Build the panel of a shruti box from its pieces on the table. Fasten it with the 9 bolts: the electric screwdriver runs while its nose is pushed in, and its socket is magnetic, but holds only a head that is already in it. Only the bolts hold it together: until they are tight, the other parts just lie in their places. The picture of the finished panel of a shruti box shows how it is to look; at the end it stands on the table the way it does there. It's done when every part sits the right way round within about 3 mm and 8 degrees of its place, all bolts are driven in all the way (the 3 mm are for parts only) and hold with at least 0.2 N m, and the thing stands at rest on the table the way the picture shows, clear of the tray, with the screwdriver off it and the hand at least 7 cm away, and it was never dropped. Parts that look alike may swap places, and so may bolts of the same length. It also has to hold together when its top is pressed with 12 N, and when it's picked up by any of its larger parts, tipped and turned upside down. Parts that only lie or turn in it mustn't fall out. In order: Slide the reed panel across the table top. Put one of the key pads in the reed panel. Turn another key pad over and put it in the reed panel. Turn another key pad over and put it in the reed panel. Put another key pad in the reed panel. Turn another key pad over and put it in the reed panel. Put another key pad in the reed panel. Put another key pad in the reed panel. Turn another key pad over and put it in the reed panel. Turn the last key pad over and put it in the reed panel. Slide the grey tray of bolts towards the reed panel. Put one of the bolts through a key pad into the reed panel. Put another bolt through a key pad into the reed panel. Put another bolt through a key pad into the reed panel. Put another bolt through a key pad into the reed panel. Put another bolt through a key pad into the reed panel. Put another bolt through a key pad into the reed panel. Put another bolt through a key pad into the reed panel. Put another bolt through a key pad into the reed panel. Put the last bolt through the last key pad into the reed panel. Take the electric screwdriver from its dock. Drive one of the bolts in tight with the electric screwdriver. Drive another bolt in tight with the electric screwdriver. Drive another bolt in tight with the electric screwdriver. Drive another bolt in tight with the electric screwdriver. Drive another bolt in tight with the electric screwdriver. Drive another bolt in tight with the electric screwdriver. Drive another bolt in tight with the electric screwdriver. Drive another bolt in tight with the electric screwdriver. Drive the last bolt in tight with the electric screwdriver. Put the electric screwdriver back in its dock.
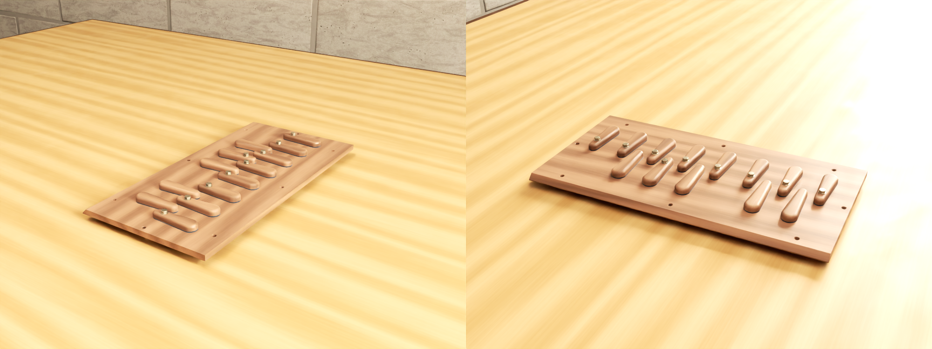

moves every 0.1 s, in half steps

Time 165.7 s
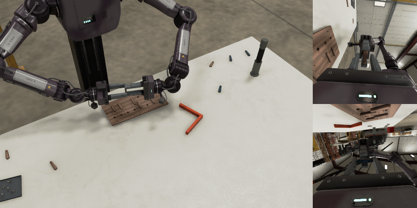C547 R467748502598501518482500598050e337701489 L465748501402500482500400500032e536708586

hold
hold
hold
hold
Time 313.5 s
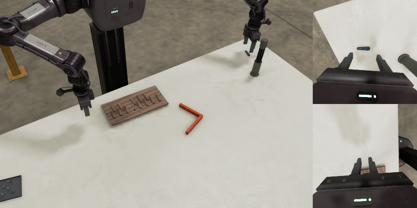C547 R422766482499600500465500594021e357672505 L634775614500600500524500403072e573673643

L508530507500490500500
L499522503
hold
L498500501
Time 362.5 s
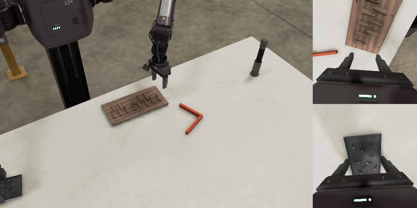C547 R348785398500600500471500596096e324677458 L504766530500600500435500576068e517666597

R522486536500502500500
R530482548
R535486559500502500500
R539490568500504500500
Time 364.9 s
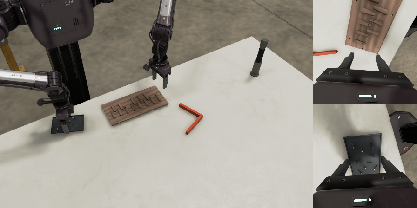C547 R397784481499600500487500599096e335682457 L505766531500600500435500576068e517666597

R503502507
R499502503
R496500502
hold
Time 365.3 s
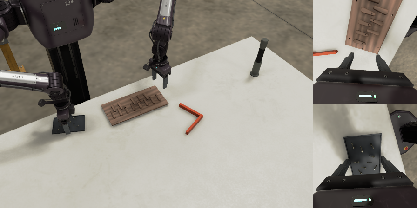C547 R398786481500600500487500599096e336684457 L505766531500600500435500576068e517666597

hold
hold
R498494501
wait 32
R498500501500502500514
hold
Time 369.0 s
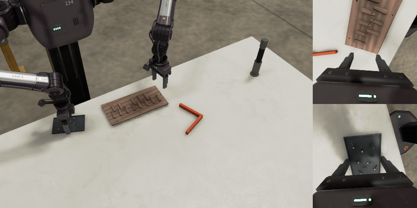C547 R398786481500600500487500599096e336684457 L505766531500600500435500576068e517666597

hold
hold
hold
hold
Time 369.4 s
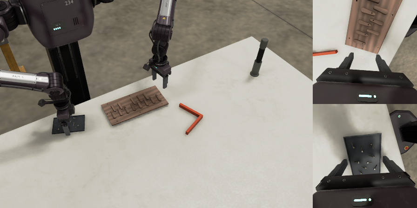C547 R398786481500600500488500599110e336684457 L505766531500600500435500576068e517666597

R496498502
R496490502
R498478501
R498458501
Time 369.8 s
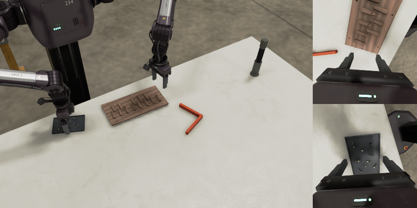C547 R398782481500600500488499599110e335683457 L505766531500600500435500576068e517666597

R498440501
R498446501
R498464501
R497480499
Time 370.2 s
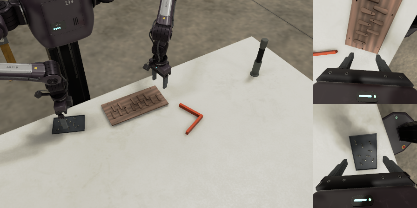C547 R398772481500600500488500599110e333678456 L505766531500600500435500576068e517666597

hold
hold
hold
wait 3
B500504500
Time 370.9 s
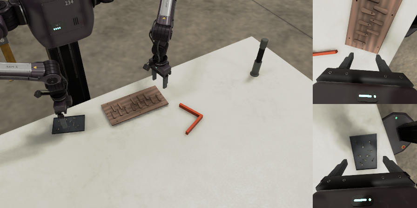C547 R397772481500600500488500599110e333677456 L505766531500600500435500576068e517666597

B500515500
B500528500
R505498506498500501500 B500539500
B500547500
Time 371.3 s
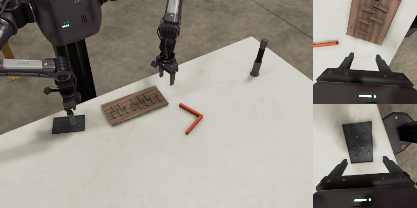C547 R409772488500600500488500599110e343678462 L516765537500600500435500576068e526666603

B500552500
B500552500
B500550500
B500544500
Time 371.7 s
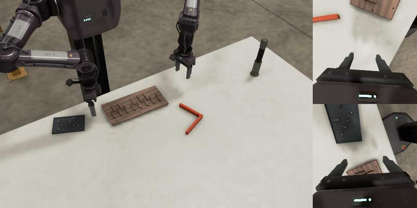C547 R429772500500600500488500599110e363678473 L537766549499600499435500576068e546666614

B500535500
B500525500
B500512500
hold
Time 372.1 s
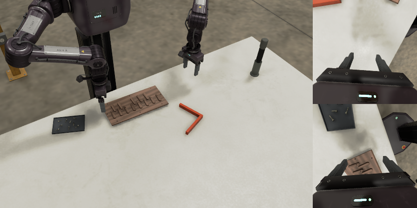C547 R437772504499600500488500599110e372678479 L545766554499600499435500576068e556666620

hold
hold
hold
hold
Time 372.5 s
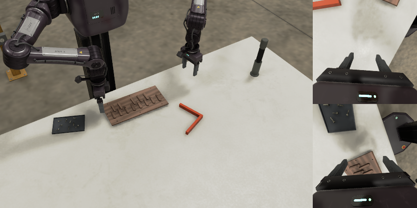C547 R436772504500600500488500599110e372678479 L544766553500600500435500576068e556666620

hold
R498498501
hold
hold
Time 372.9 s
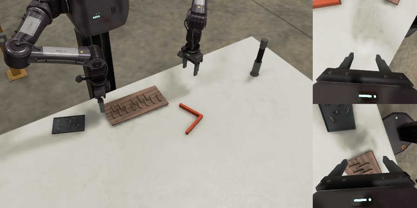C547 R437772504500600500488500599110e373677479 L544766554500600500435500576068e556666620

hold
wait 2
R498496501 L498496501
R498488501 L498488501e500490496
R498476501e502478499 L498476501e500476496
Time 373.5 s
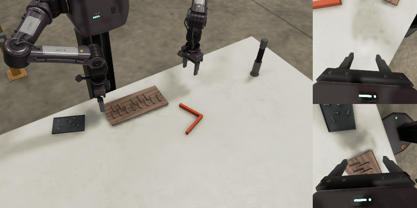C547 R437770504500600500488500599110e373677479 L544764553500600499435500576068e556665620

R498466501e503462501 L496464502e501464493
R498456501e503454501 L496454502e501452493
R498446501e503446501 L496446502e501444493
R496440502e503440501 L498438501e501440493
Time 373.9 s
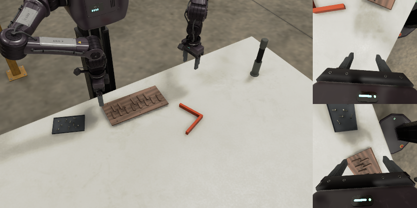C547 R437759504500600500488500599110e373667479 L544753553499600499435500576068e556655620

R496436502e501436502 L498434501e502434495
R498432501e501434502 L498432501e503432492
R498432501e501432502 L498432501e503432492
R498436501e501434502 L498434501e505434493
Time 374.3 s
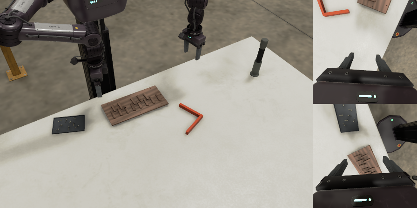C547 R437744504500600500488500599110e373652479 L544738553500600499435500576068e555641620

R498440501e502440504 L496440502e507438492
R498448501e501448502 L497446504e507444492
R498456501e501458502 L499456503e509454491
R498468501 L498466501e509466491
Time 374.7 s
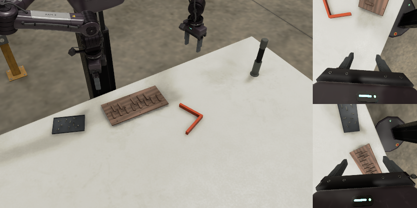C547 R437733504500600500488500599110e373640479 L544727553500600500435500576068e555629620

R498480501 L498478501e509478491
Re499494503
R496498502 Le506498495
Re499504503
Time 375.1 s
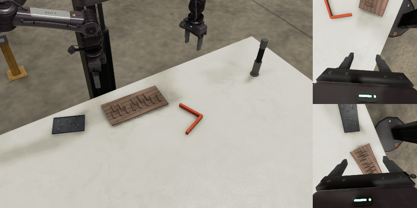C547 R437732504500600500488500599110e373636479 L544726553499600500435500576068e556626620

hold
hold
hold
hold
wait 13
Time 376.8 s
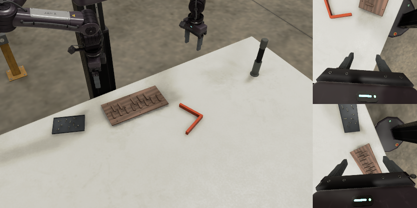C547 R437732504500600500488500599110e373637479 L544726554500600500435500576068e556626620

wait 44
R498500501500502500460
R489508496504510500460
R479518493509524500460
R461536483514546502500
